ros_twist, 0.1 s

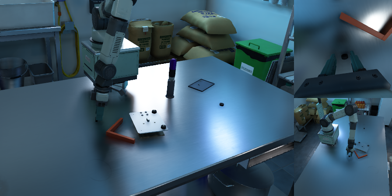R 334 -205 33, -4 -13 -99, 94 -34 0, 44. Camera 1450 -645 749, -75 47 -46, 50 86 6

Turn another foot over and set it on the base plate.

twist: {linear: {x: 0.001, y: 0.004, z: -0.001}, angular: {x: -0.32, y: 0.10, z: 0.01}}
gripper: {position: 0.044}
